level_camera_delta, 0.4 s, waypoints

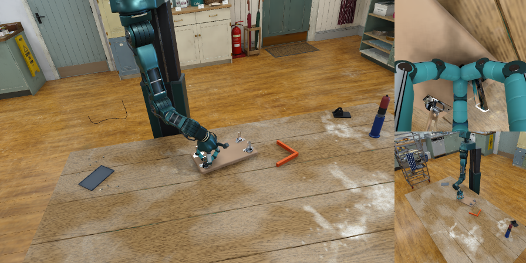R -35 842 964, 0 100 0, -82 0 -57, 0, tips 0 -8 136, 7 4 136, -7 4 136. Base. Camera 870, -6 56 82, 99 11 0

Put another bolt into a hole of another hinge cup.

R500500500500500500506t500497500i503501500m497502500 B500500500
